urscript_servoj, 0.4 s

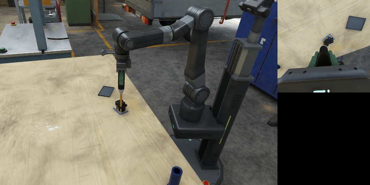R joints -21 19 77 0 84 -159, 500 96 974, 0 0 -100, 0 -100 0, 33. Torso joints 280. Base. Camera 494 1000 1488, -8 -84 -54, -100 5 6
servoj([-0.3583, 0.3301, 1.3410, -0.0001, 1.4701, -2.7832])
rq_move(178)
set_torso([0.280])
set_base([0.000, 0.000, 0.0000])

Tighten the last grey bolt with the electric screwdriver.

servoj([-0.3600, 0.3339, 1.3511, -0.0021, 1.4553, -2.7811])
rq_move(255)
set_base([0.000, 0.000, 0.0001])
